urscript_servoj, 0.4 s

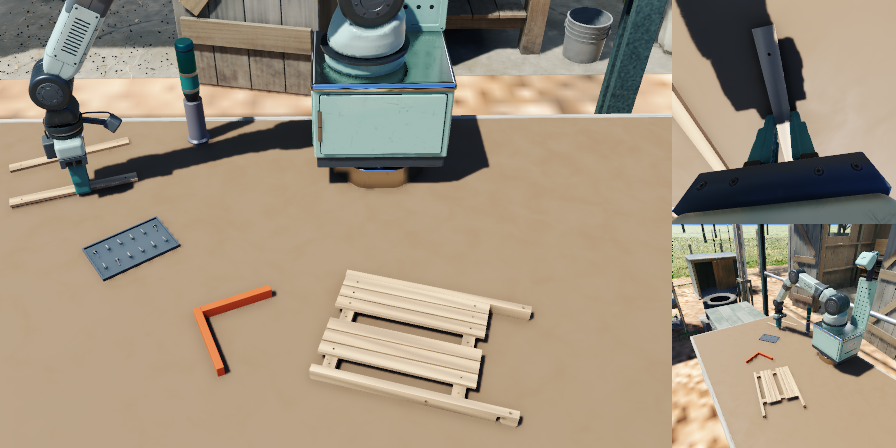R joints 82 67 2 80 -3 34 -8, 91 -584 19, 0 0 -100, 94 33 0, 20. Camera 1209 -91 915, -74 0 -67, 1 100 0
servoj([1.4257, 1.1609, 0.0286, 1.3945, -0.0465, 0.5871, -0.1381])
rq_move(200)

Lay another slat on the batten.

servoj([1.4734, 1.0417, 0.0915, 1.4760, -0.0578, 0.6146, -0.1632])
rq_move(226)
